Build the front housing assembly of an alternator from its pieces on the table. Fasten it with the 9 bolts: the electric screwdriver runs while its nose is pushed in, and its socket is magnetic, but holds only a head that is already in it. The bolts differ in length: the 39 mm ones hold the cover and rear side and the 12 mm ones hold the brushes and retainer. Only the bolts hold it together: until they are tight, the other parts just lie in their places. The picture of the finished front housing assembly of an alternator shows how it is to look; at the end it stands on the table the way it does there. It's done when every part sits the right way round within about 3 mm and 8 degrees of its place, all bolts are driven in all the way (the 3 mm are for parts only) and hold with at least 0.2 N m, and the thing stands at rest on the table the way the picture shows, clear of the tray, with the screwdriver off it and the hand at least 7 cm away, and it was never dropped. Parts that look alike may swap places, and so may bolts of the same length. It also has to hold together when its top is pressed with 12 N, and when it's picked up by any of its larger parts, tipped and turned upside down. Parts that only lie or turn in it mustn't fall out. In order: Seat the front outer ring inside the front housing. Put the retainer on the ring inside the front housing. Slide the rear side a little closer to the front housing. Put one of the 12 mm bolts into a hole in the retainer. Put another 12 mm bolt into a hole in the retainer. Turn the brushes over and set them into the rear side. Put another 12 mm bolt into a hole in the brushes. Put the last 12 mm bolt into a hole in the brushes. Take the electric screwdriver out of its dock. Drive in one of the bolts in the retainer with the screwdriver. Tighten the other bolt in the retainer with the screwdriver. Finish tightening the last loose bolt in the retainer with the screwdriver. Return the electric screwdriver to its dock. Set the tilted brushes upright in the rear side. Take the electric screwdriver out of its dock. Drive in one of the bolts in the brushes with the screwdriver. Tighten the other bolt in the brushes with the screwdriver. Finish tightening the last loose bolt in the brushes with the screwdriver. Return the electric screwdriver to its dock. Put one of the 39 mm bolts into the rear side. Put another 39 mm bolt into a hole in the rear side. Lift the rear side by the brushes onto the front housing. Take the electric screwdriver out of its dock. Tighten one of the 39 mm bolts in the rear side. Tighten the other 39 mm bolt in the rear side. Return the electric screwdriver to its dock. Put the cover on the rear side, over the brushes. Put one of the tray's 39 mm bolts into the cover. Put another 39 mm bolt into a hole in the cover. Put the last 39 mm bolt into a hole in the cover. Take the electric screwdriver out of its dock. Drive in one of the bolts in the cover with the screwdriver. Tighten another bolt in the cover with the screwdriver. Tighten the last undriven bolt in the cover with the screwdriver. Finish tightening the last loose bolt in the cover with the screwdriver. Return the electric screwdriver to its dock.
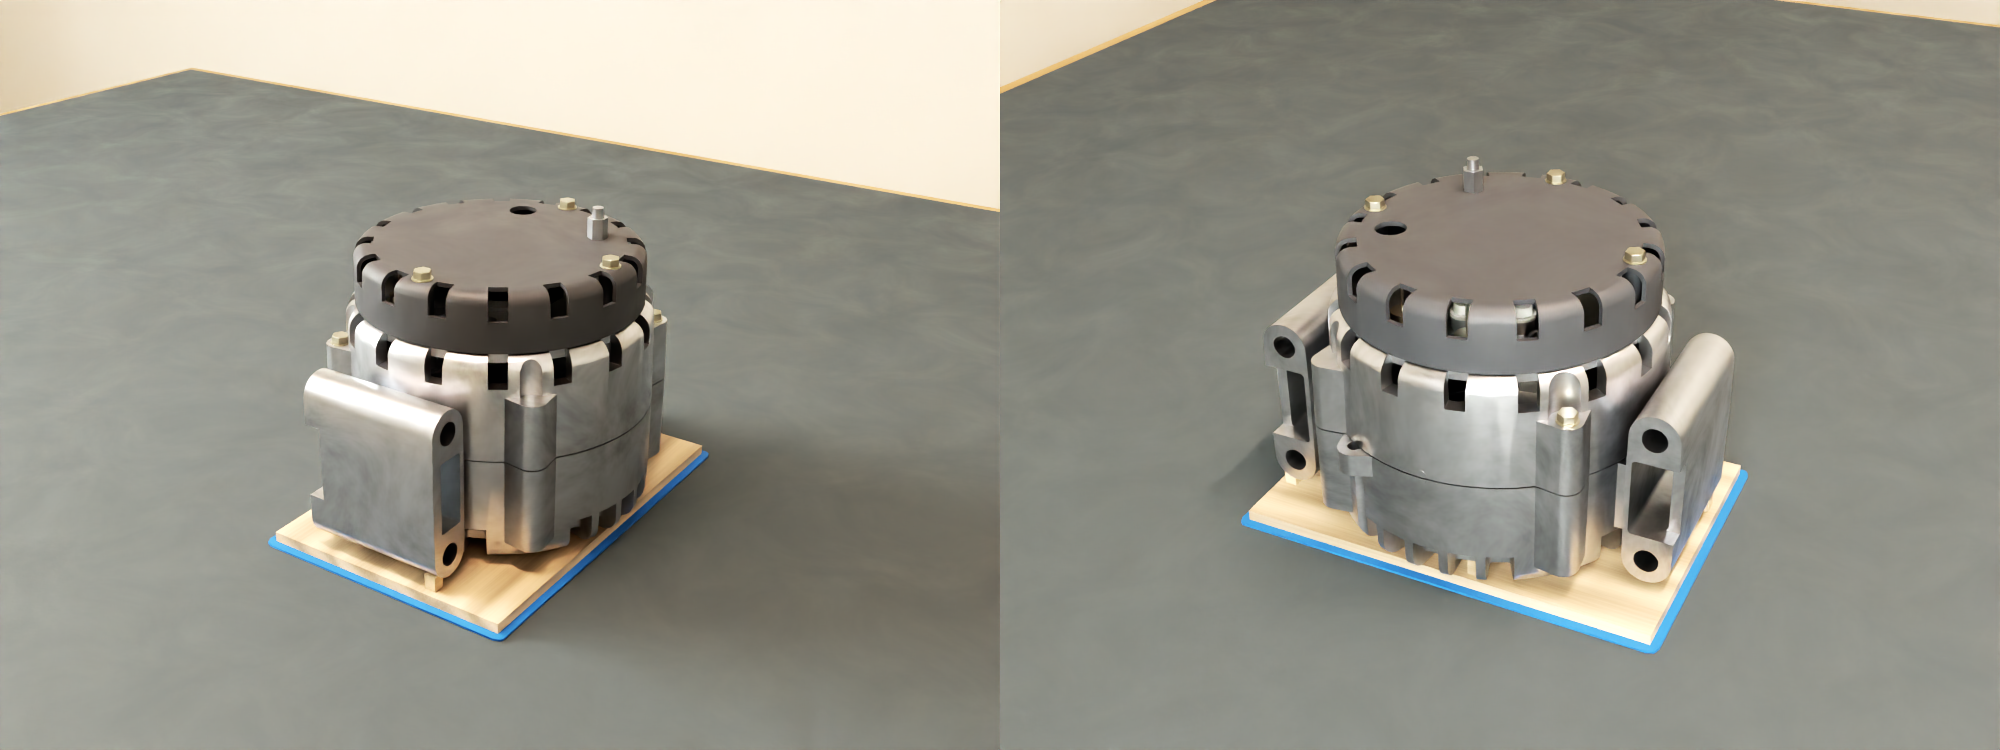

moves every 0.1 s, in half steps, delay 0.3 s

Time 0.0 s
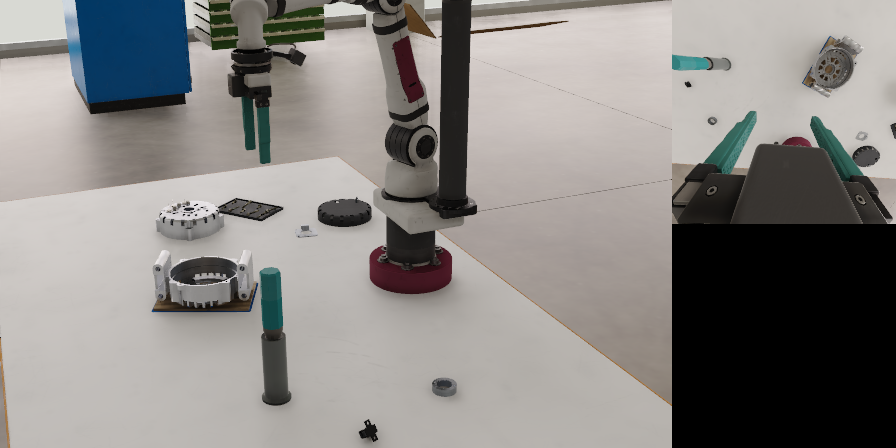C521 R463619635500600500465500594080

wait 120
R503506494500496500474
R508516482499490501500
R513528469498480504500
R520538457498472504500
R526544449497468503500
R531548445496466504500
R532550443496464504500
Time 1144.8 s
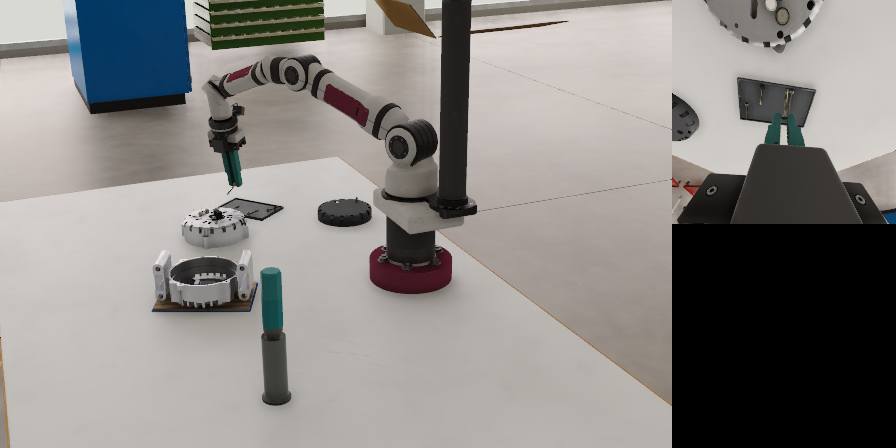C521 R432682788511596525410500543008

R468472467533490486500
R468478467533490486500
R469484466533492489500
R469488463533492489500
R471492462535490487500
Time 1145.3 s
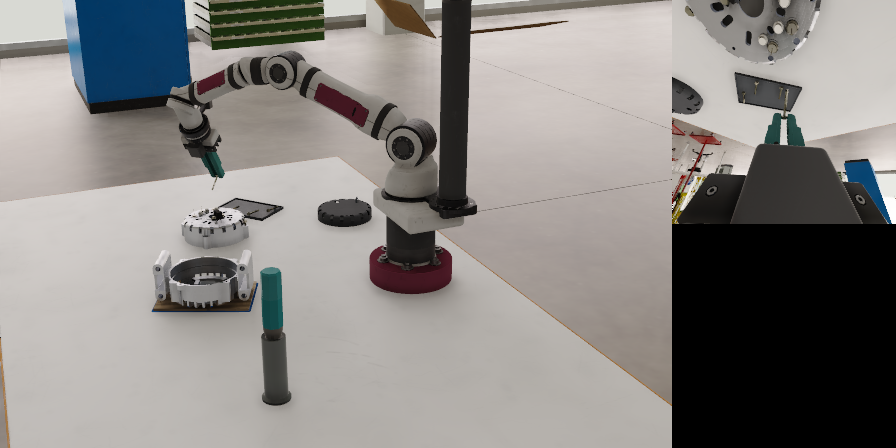C521 R422673778521579558406500534008

R471498462536490489500
R469502460536492492500
R469502460536492492500
R471504459534490490500
R471508459536490492500
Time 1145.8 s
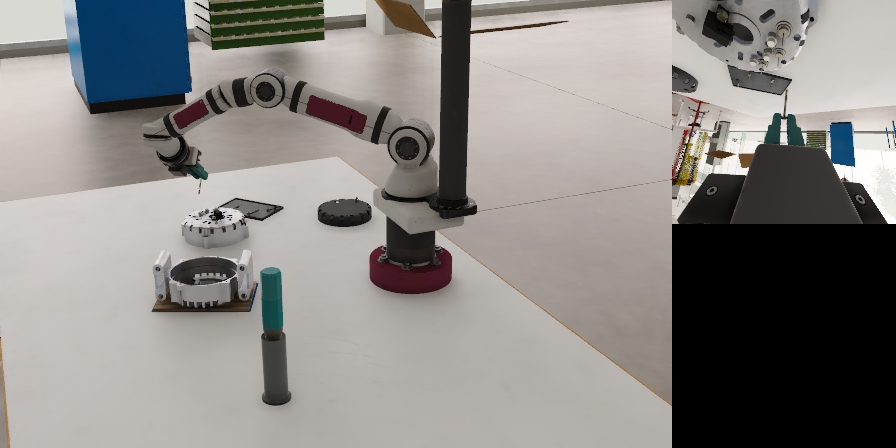C521 R414672767522553582404500526008

R472510458534490493500
R476514459533492494500
R483524467526494496500
R488532475519494497500
R494534487511496498500
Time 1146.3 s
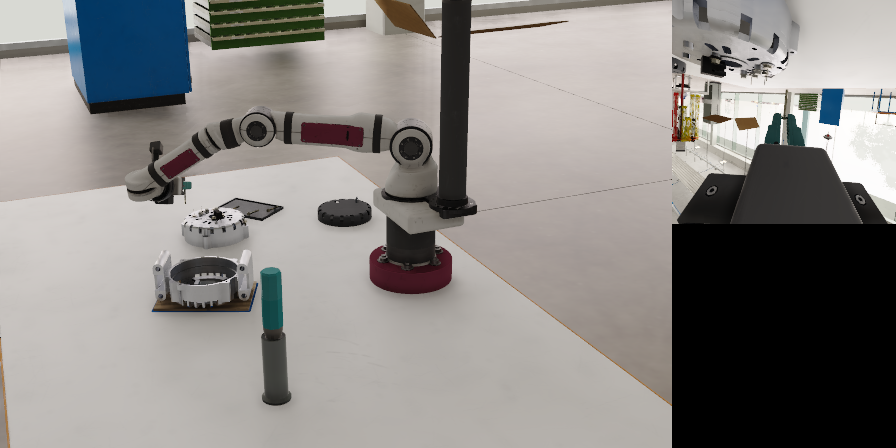C521 R407674757518526595402500519008

R499532496
R500520500
hold
hold
hold
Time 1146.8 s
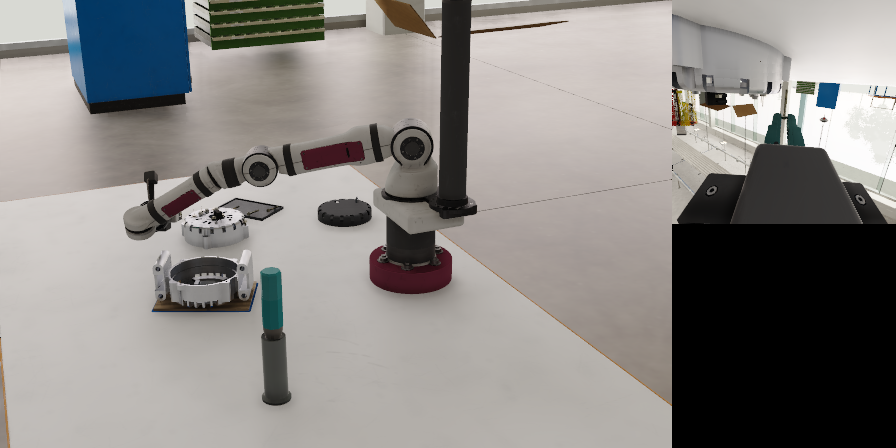C521 R406682754516517597401500516008

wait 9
R500502500
hold
R500500500
hold
hold
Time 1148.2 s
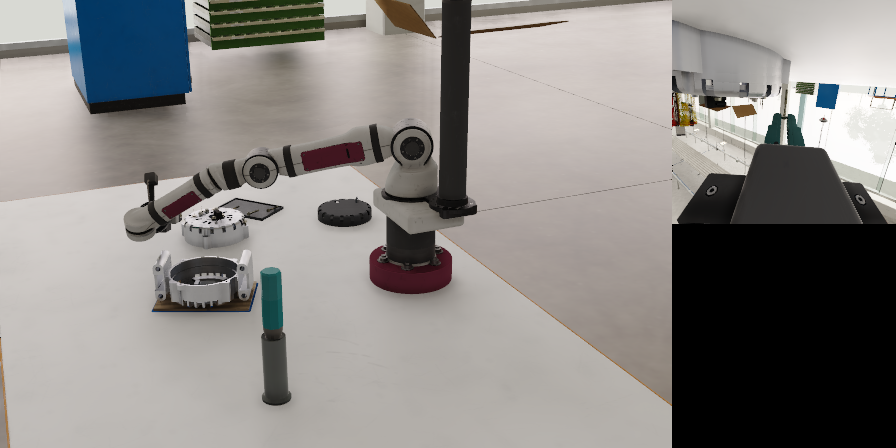C521 R406682754516517597401500516008

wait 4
R501502501
R503502500
R503502500
R503502500
R503504500
R503504500497500500500
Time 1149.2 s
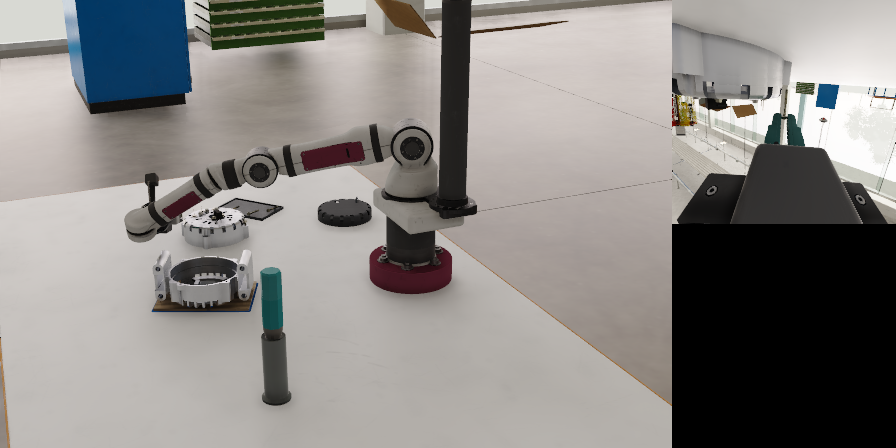C521 R406682754516517597401500516008

R503502500
R503502500
R501502501
R500504500
hold
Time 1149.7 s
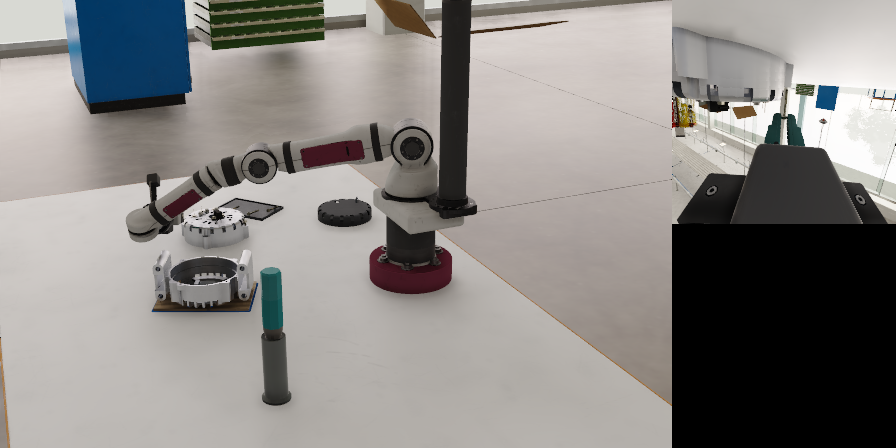C521 R407683754516518597401500516008

R499502499
R500504500
R500504500
R500506500
R500508500
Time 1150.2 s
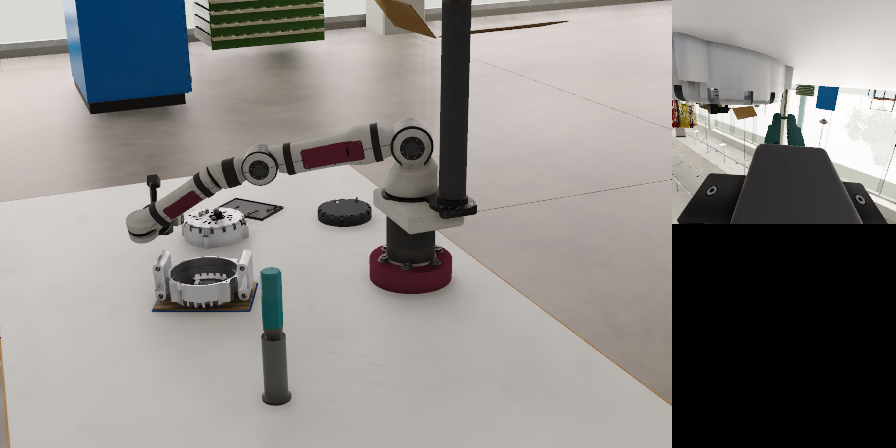C521 R407684754516518597401500516008

R500500500500500500500
hold
hold
hold
hold
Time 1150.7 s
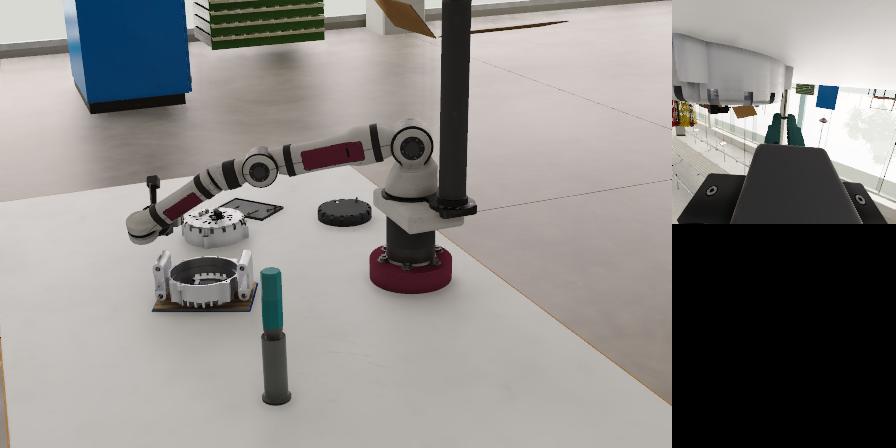C521 R407684754516518597401500516008

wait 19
R501498501
R501496501
hold
R501498501500500503500
R501500501
R501504501500500500500
hold
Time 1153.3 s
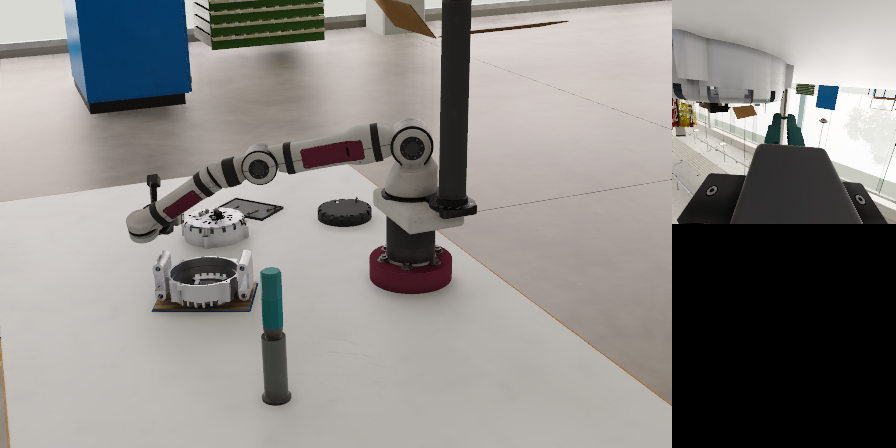C521 R407683754516518597401499516008

R500504500
hold
R500504500
R500504500
R500506500
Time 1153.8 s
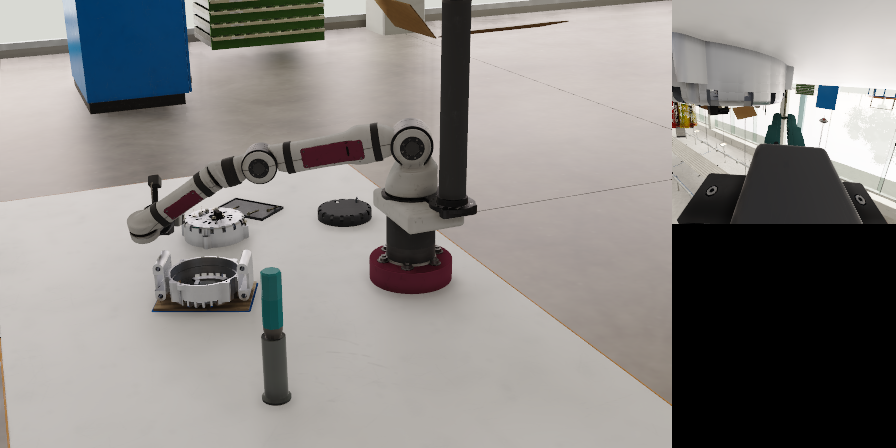C521 R407684754516518597401499516008

R500506500
R500508500
R500508500
R500506500
R500506500
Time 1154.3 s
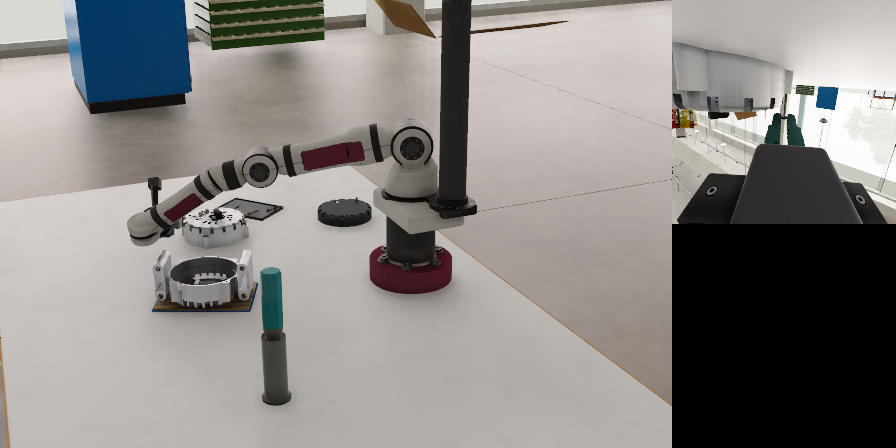C521 R407685754516518597401499516008

R500506500
hold
hold
hold
hold
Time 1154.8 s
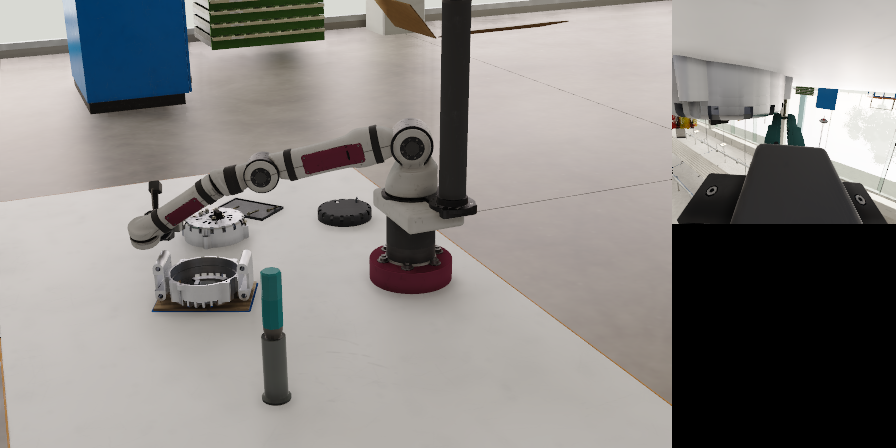C521 R407687754516518597401499516008

hold
R500500500500500500514
R500500500500500500505
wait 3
R500496500
R500490500
R500482500
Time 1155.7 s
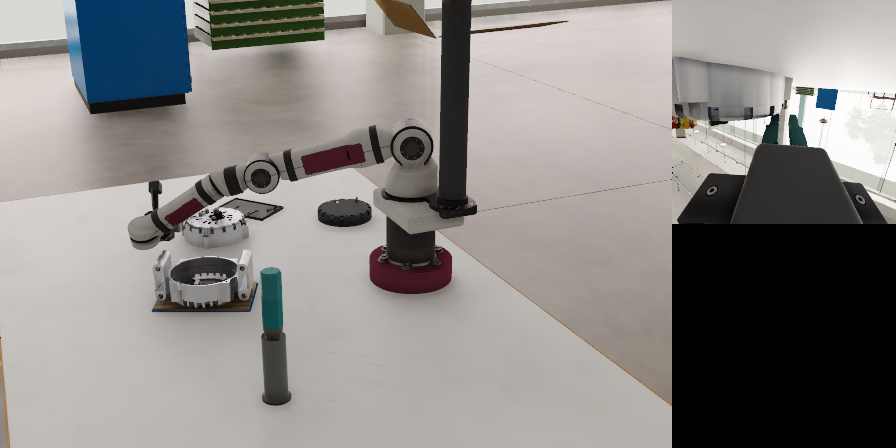C521 R407687754516518597401499516013

R500478500
R500476500
R500478500
R500484500
hold
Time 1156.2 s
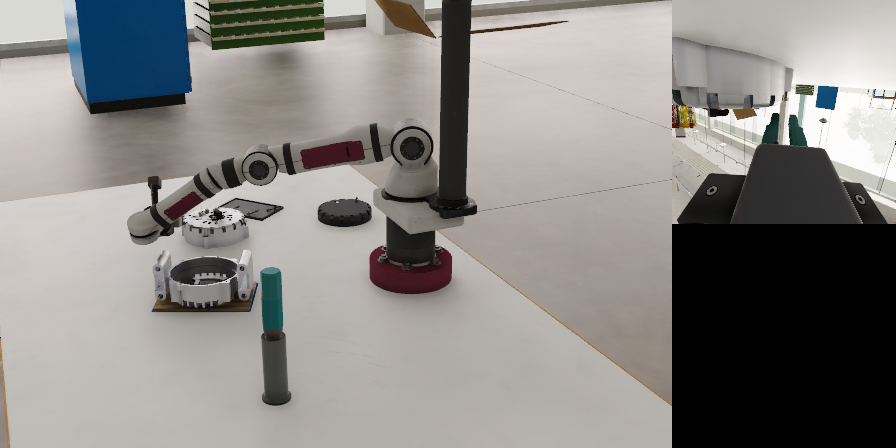C521 R407683754516518597401499516013

hold
hold
hold
hold
hold
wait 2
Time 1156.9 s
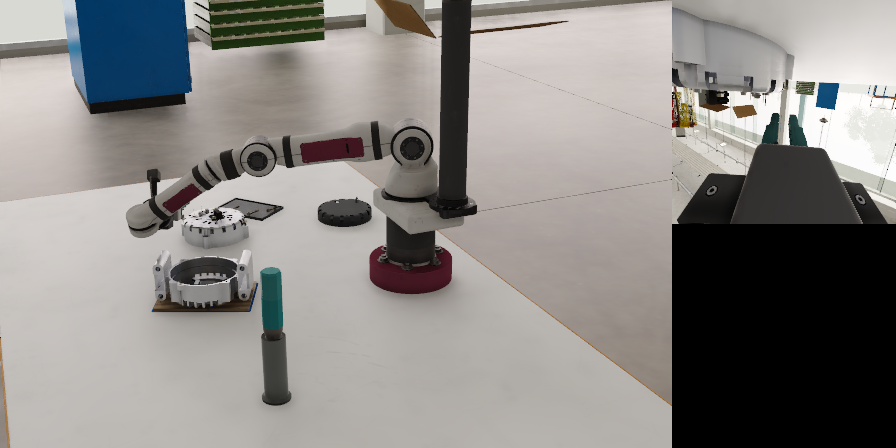C521 R407680754516518597401499516013

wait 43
R500500500500500500508
R503498500497502503500
R506496500492506510500
R508494500489510518500
R511492501486514521500
R513490499485516525500
R514490498483518526500
R514490498482518527500
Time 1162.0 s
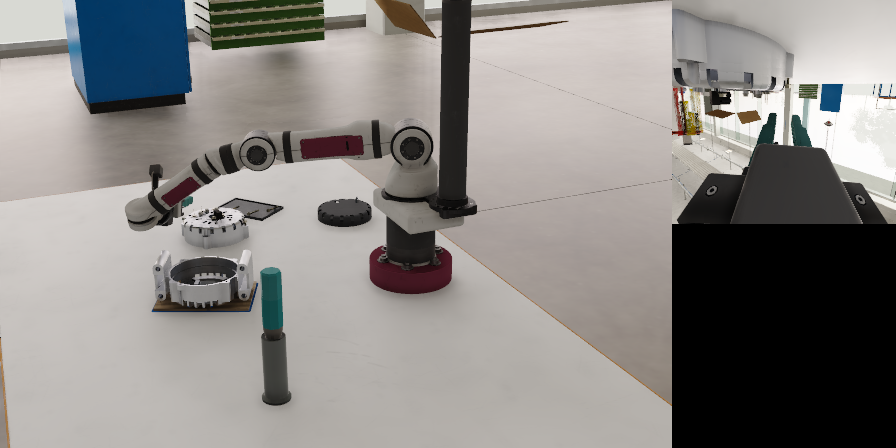C521 R409679754520527594403490523021

R513492499485518528500
R513494499485520528500
R514494498485522528500
R514494495485522525500
R513494496485522525500
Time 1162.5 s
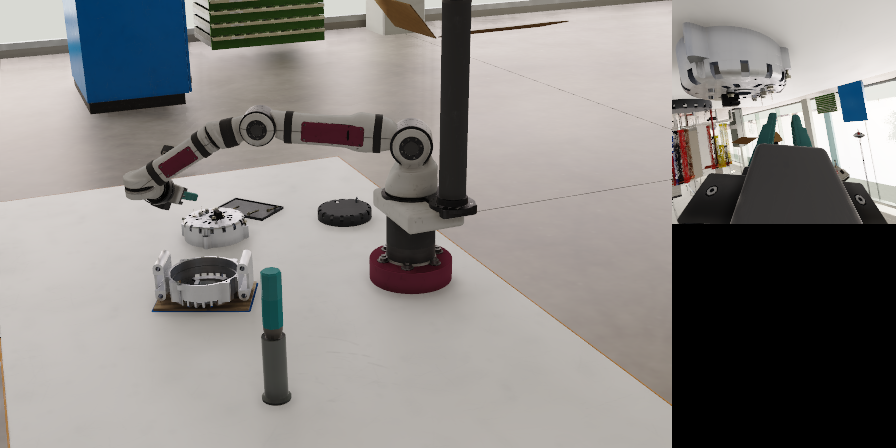C521 R412677754525544586413472540021

R513494496486524526500
R511494498487524525500
R511496498486524523500
R511496498486524523500
R510496496486526523500
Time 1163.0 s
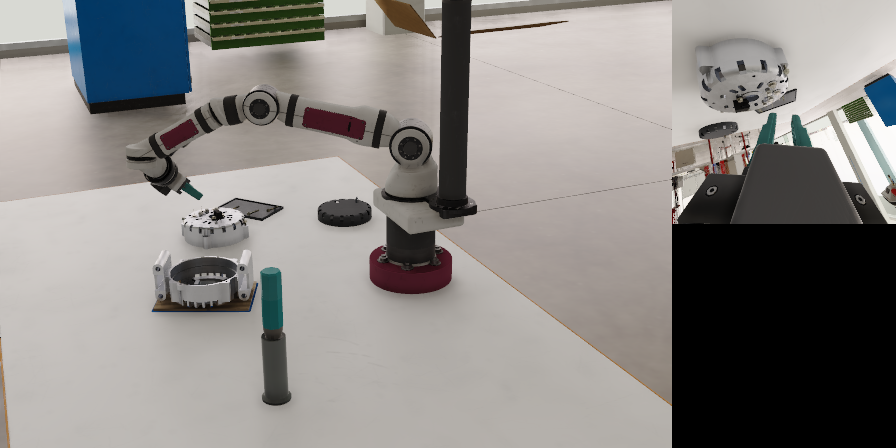C521 R415676753528562574432459561021

R510496496486526523500
R510498496488526522500
R510500496489528521500
R509500495489528521500
R510500496488528519500
